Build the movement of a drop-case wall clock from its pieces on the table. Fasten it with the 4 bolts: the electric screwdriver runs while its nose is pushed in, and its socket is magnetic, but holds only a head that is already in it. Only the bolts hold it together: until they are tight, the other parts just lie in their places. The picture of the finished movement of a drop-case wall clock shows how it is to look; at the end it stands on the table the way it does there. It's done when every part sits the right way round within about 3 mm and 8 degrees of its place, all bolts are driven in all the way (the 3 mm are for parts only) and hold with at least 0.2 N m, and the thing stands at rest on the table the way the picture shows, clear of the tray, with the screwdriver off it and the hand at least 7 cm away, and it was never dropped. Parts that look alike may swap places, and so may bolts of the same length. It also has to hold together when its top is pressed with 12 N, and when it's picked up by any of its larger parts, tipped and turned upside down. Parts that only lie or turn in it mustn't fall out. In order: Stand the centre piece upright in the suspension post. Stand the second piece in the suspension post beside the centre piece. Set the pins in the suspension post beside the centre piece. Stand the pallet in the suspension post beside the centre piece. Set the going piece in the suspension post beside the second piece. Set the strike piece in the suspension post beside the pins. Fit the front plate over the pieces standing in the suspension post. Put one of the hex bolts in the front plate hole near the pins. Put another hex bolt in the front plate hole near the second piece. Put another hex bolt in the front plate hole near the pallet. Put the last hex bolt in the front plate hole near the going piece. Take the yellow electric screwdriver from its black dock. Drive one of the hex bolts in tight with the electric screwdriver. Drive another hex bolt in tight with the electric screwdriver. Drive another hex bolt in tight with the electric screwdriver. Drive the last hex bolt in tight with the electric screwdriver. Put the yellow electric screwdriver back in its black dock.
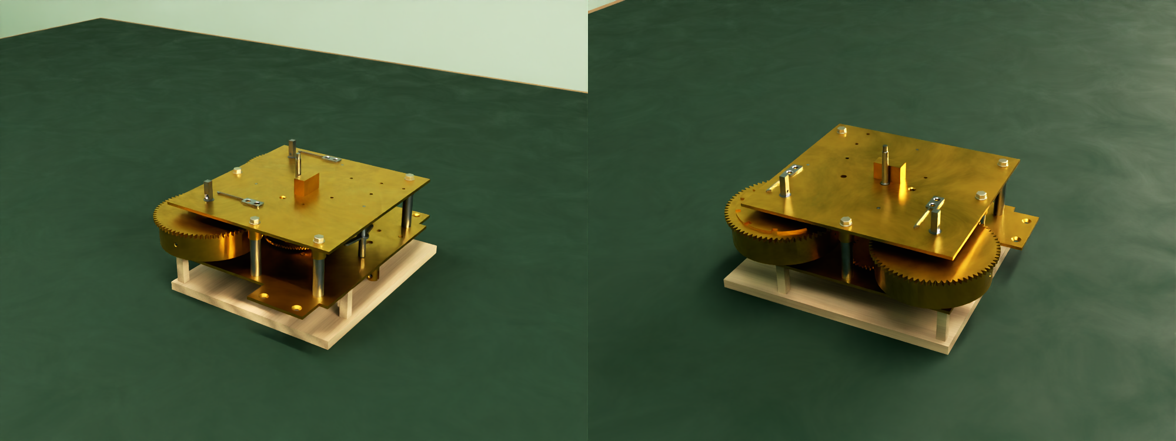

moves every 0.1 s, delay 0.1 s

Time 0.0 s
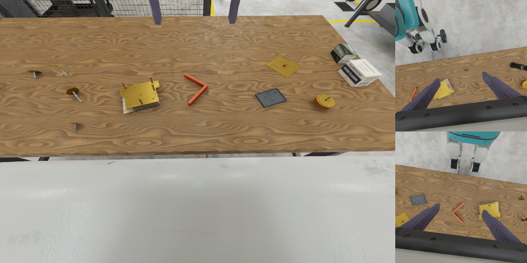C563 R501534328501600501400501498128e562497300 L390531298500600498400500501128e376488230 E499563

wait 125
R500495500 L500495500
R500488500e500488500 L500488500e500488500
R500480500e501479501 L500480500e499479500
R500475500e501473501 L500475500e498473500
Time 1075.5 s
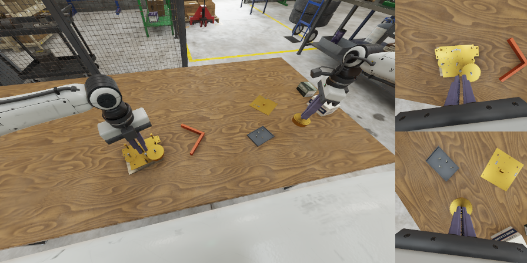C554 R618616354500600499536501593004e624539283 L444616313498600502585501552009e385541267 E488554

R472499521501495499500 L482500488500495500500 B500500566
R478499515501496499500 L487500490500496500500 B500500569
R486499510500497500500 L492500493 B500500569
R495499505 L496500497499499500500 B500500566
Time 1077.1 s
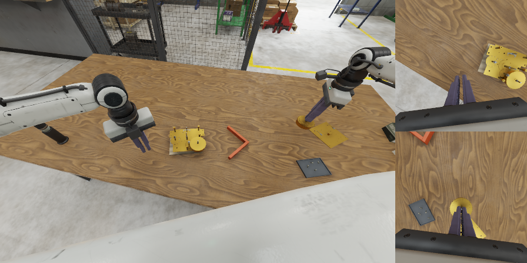C554 R625616349500600500540500592004e628539277 L449616316498600502588501548009e389542271 E488554

hold
hold
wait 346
B499500502
R497499503500499500500 L497500499500499500500 B493500509
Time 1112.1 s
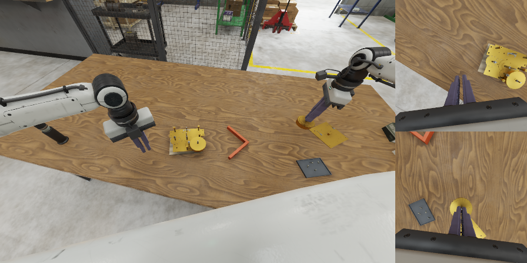C554 R625616349500600499540500592004e627539277 L449616316498600502588501548009e389542271 E488554

R489499509500498500500 L492500496500498500500 B484500522
R480498515500496500500 L486499491500496500500 B474499536
R473497520500495499500 L481499488500495500500 B465498548
R471498520501495499500 L481500487500495500500 B458498557
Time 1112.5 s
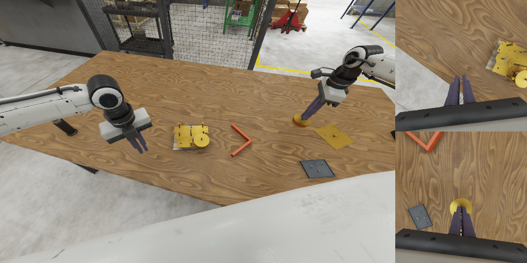C554 R619617354500600499536501593004e622540284 L445616313498600501586501552009e384542262 E488554

R474499517501495500500 L483500488501495500500 B452498565
R478498514501496500500 L485500490500496500500 B449497571
R483498511500497500500 L489499492500497500500 B447496573
R490499508500498500500 L494500495500498500500 B448496572
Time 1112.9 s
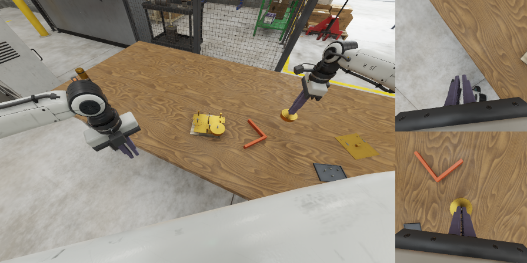C554 R608616361501600499530500595004e616541291 L438616309498600502582501557009e379542254 E488554

B450497569
R503499499 L502500502 B454497564
R509500494501501500500 L506500505500501500500 B460498556
R516501490501503500500 L511500507500503501500 B468498545
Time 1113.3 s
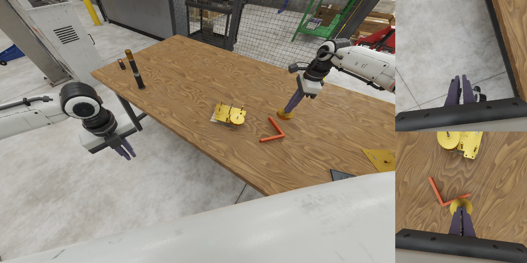C554 R608616362501600499529500596004e617541291 L437617309498600502581500558009e379542257 E488554

R522500486500504501500 L515500509499504501500 B477499533
R527500483499505501500 L517500512499505500500 B486500520
R529500479499506500500 L518500513500506500500 B497500507
R526500479500505500500 L518500511500505500500 B509500500
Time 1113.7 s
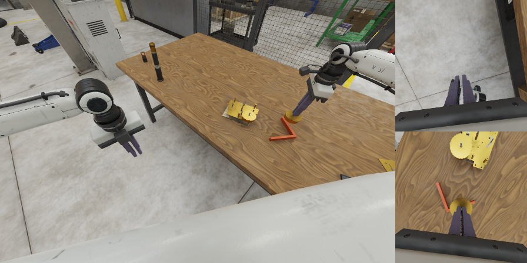C554 R617616355500600500535500594004e624540283 L444616313498600502585501553009e385542268 E488554

R520500484500504500500 L515500509500504500500 B522500499
R510500492 L507501505 B534500500
R503500498499501500500 L501502503 B545500501
R500500500 B554500501
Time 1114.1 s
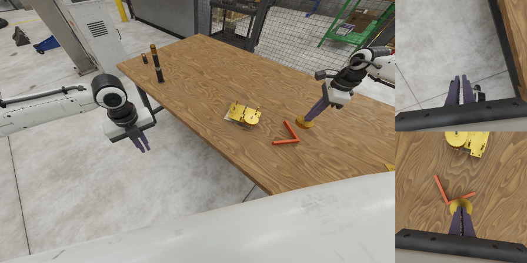C554 R624616349500600500540500592004e627539280 L449616316498600502587501548009e388543274 E488554

B560500501
B562500501
L500500500500501500500 B561500501
R501499499 B557500500
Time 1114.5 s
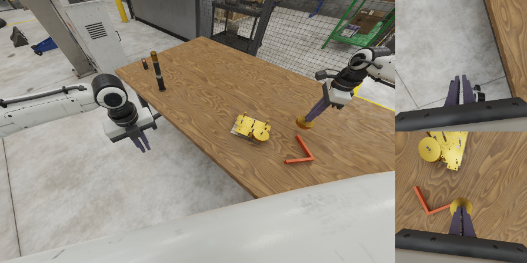C554 R624616349500600499540501592004e627539280 L449617316498600502588501548009e388543274 E488554

B551500500
B542500500
B531500501
B519500500
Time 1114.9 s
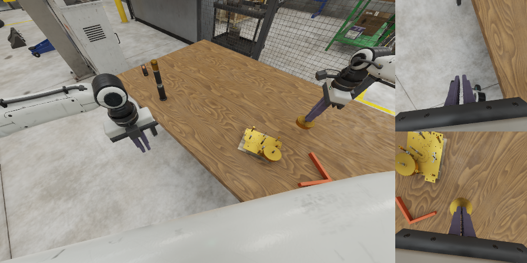C554 R625617348500600499540501592004e627539278 L449617316498600502588501548009e389543272 E488554

B507500498
R504498496501501500500 L503499500 B501500491
R510498489501502500500 L508499503500502500500e506497506 B502500478
R519499482500504500500 L514500507500504500500 B506500464
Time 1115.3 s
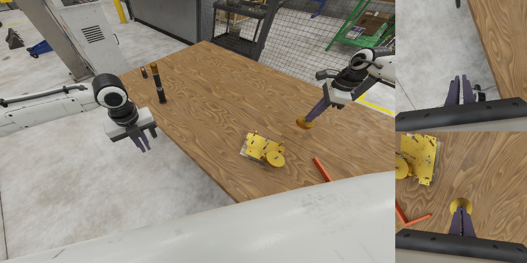C554 R626616348501600500541500591004e630539274 L450616316498600502588501547009e391542274 E488554

R524501478500505501500 L519500510500505500500 B510500451
R524500476500506501500 L520500509500506500500 B512500442
R522499477500505500500 L518500508500505500500 B512499434
R518499480499504500500 L514500506501504500500 B513499429
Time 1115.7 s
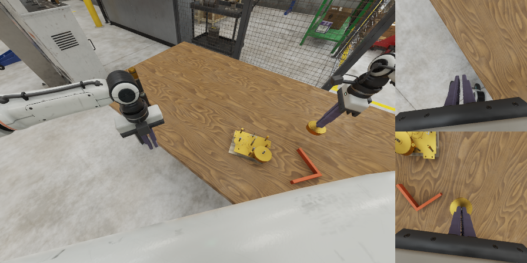C554 R635616338500600500548500588004e634537262 L458617320499600502592501540009e399543281 E488554

R514499485499503500500 L511499504501503500500 B513499427
R508499491 L506500503500502500500 B513499427
L502500501 B512499431
R497499502 L498500499501499500500 B511500437
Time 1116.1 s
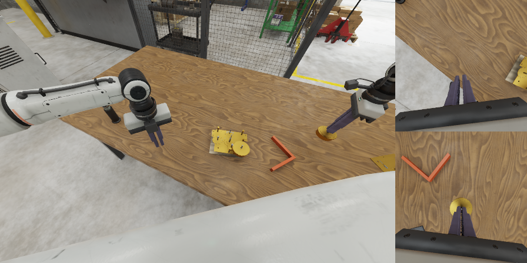C554 R640616332500600499551500586004e635536259 L462616322498600502593501536009e401543283 E488554

R491499509500499500500 L493500497501498500500 B510500446
R486498515500497499500 L488500495500497500500 B508500457
R482499520500496499500 L485500494500496500500 B505499469
R479499523500495500500 L483500492500495500500 B503499483
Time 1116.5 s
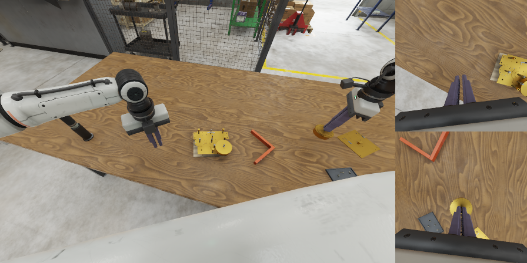C554 R636616337501600499548500588004e633537266 L458616320498600502592501540009e396543278 E488554

R476499524500494500500 L481500490500494500500
R475499523500495500500 L481500491500495499500
R480498517500496500500 L485500493500496499500
R491499508 L493500496
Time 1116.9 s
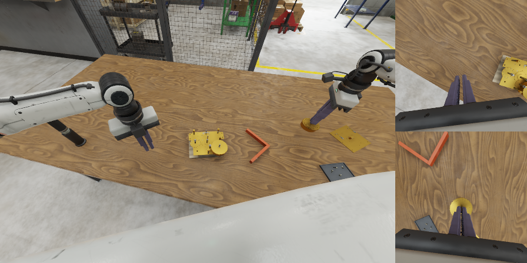C554 R626616347500600499541501591004e628539276 L451616316499600502588500547009e389543271 E488554

R498500502501499500500
R500500500 L500500499
L499500499
R499499500
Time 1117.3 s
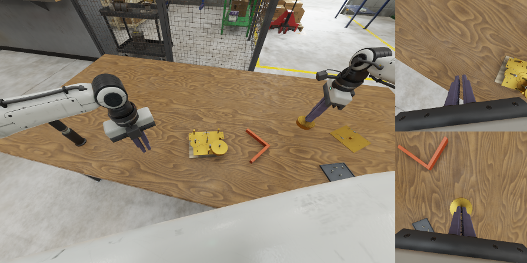C554 R625616348500600500540500592004e628539276 L449616316499600502588500548009e389543271 E488554

hold
R500499501
R500499500
hold
